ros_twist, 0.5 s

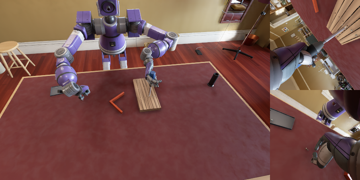R 533 -236 26, 0 0 -100, -95 30 0, 2, tips 18 35 106, 19 59 107, 7 44 74, -10 41 66. L 630 268 201, 73 65 -19, -62 76 21, 0, tips 19 -68 114, 22 -74 125, 5 -43 121, -13 -61 121. Base. Camera 1218 14 789, -67 12 -73, 15 99 2

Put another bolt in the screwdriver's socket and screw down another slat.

right_twist: {linear: {x: 0.000, y: 0.000, z: 0.000}, angular: {x: 0.00, y: 0.00, z: 0.00}}
right_gripper: {position: 0.002}
right_thumb: {thumb_x: 0.000, thumb_y: 0.000, thumb_z: 0.000}
right_index: {index_x: 0.000, index_y: 0.000, index_z: 0.000}
right_middle: {middle_x: 0.000, middle_y: 0.000, middle_z: 0.000}
right_ring: {ring_x: 0.000, ring_y: 0.000, ring_z: 0.000}
left_twist: {linear: {x: 0.000, y: 0.001, z: -0.007}, angular: {x: 0.00, y: 0.00, z: 0.00}}
left_gripper: {position: 0.000}
left_thumb: {thumb_x: 0.000, thumb_y: 0.000, thumb_z: 0.000}
left_index: {index_x: 0.000, index_y: 0.000, index_z: 0.000}
left_middle: {middle_x: 0.000, middle_y: 0.000, middle_z: 0.000}
left_ring: {ring_x: 0.000, ring_y: 0.000, ring_z: 0.000}
cmd_vel: {linear: {x: 0.000, y: 0.000}, angular: {z: 0.000}}
